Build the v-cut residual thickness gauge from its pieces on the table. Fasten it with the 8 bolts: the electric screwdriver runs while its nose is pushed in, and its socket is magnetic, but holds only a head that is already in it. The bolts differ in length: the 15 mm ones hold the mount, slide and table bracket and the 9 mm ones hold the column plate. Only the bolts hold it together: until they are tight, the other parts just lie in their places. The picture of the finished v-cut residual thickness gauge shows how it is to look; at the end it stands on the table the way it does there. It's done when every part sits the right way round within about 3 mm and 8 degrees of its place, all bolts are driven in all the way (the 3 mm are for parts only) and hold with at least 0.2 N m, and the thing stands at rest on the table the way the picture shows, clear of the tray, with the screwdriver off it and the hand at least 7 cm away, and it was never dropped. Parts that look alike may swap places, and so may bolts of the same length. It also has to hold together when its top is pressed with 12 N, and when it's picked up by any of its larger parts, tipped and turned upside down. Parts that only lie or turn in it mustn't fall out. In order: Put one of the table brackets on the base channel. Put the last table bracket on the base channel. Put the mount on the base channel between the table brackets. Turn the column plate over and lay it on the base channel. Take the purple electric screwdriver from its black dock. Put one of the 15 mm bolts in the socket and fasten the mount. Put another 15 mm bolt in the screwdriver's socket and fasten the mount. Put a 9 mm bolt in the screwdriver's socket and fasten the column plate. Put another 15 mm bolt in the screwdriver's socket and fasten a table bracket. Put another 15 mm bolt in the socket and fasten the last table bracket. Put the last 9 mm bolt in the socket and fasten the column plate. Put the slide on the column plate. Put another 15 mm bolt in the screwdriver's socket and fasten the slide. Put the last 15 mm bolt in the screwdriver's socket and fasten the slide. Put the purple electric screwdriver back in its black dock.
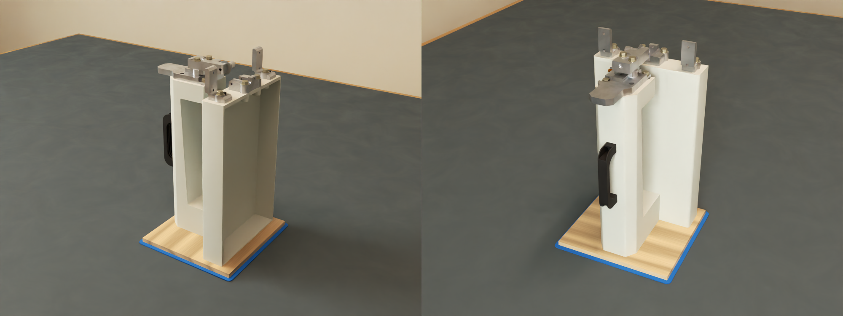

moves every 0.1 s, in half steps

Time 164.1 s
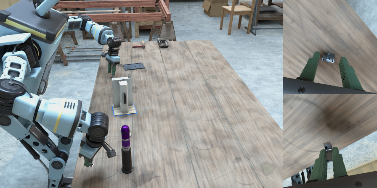C529 R445690456471595514464502407012e391611447 L447698675486599490442500582040e398625729

R463404512502470492500
R461402516502468494500
R463404524502464494500
R468412541502462492500 L500500500
R476422559502460492500
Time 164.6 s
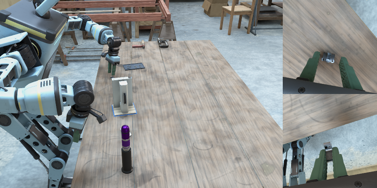C529 R436667462476597507492505400012e374611444 L447698675486599490442500582040e398625729

R485436575500458494500
R490452590500458494500
R498468598500456494500
R504480600500456494500
R508488602500454496500
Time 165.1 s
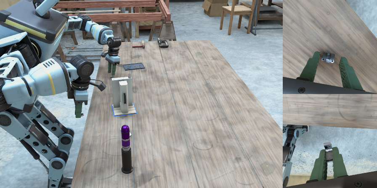C529 R435655488482598496536503407012e380609445 L447698675486599490442500582040e398625729

R510492606498454496500e581470515
R512496607498454496500e591462524
R512500605498454496500e599458534 Le500500502
R512504605498454498500
R512496607496452498500
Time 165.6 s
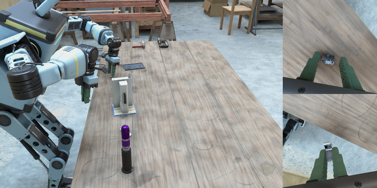C529 R438654516489599487572499430012e405600452 L447698675486599490442500582040e398625729

R514490607494452498500
R512500605494454500500e610464587
R514500605494456500500
R514500605494456502500
R512502603494458502500e581480612
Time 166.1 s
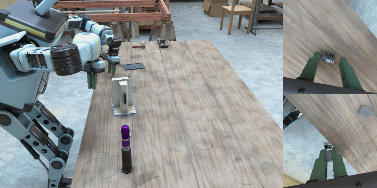C529 R441654544496597477594496466012e435591477 L447698675486599490442500582040e398624729

R516498603494460502500
R520496603492460502500
R526498601492462504500
R532500597494466504500e535496612
R536502586494470504500
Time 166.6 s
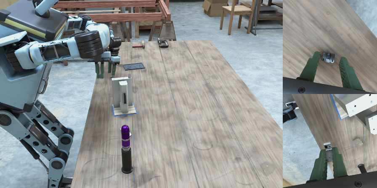C529 R448654570502595470600498500012e449588508 L447698675486599490442500582040e398624729

R543500564494474502500
R550500542496480500500
R559504522496482502500
R558512512496484502500
R542522506498488500500
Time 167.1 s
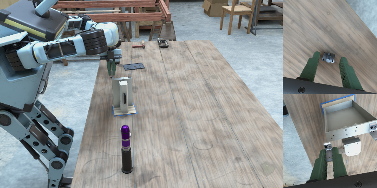C529 R461655579506594466598501518012e452590521 L447698675486599490442500582040e398624729

R522524503498494500500
R508514500
hold
hold
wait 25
R500504500
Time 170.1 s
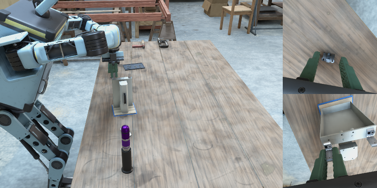C529 R463658579506594466598501520012e453592522 L447698675486599490442500582040e398624729

R500508500
R500512500
R500512500
R500510500
R500508502
